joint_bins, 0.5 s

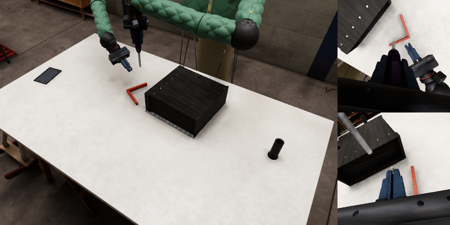R joints 44 63 -67 116 -67 29 -49, 664 -177 919, 24 86 -44, 94 -32 -12, 2. L joints 85 19 -83 109 87 -96 -65, 647 -113 1099, 0 0 -100, 43 -90 0, 27. Torso joints 748. Base. Camera 1524 629 1758, -59 -38 -71, -54 84 0

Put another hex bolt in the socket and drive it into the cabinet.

133 121 121 134 113 118 125 0 129 128 129 128 129 127 128 41 125 128 128 128
